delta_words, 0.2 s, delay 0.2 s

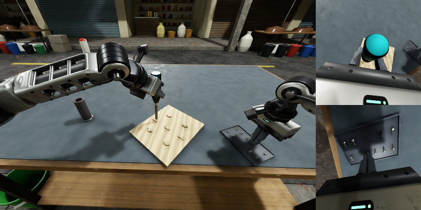R 352 363 266, 0 100 0, -31 0 95, 2. L -3 230 375, 44 71 56, 79 0 -61, 35. Base. Camera 378, 0 61 80, 100 0 0

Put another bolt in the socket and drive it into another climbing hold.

R right 0 tipaway 0 open 1 L down 4 near 1 close 35 B500500500
